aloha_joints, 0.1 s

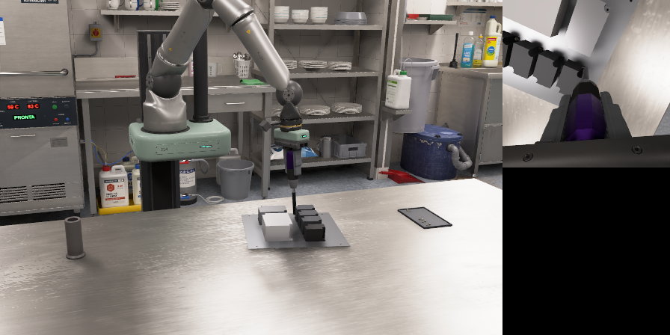R joints -19 38 24 113 -31 29 -40, 425 308 154, 8 6 -99, -96 -26 -10, 31. Torso joints 583. Base. Camera 1755 -285 595, -90 31 -29, 32 95 2
[-0.336, 0.655, 0.419, 1.977, -0.536, 0.512, -0.701, 0.28, 0.583, 0.000, 0.000, 0.000]

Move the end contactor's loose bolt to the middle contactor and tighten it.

[-0.269, 0.676, 0.501, 1.979, -0.639, 0.530, -0.970, 0.19, 0.583, 0.000, 0.000, 0.000]
